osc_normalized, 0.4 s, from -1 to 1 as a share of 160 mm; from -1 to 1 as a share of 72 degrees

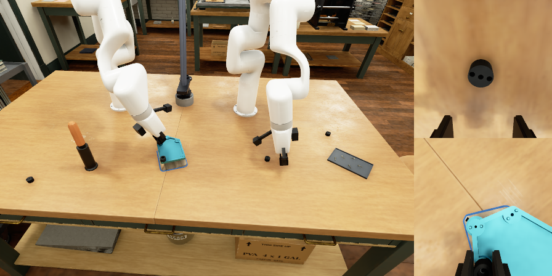R 400 -44 839, -27 22 -94, 63 78 0, 20. L 425 452 797, 2 24 -97, -100 9 0, 63. Camera 1093 190 1427, -76 -5 -64, -7 100 1

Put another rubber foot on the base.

[0.000, -0.003, -0.017, 0.000, 0.000, 0.000, 1.00, 0.000, 0.000, 0.000, 0.000, 0.000, 0.000, -0.43]
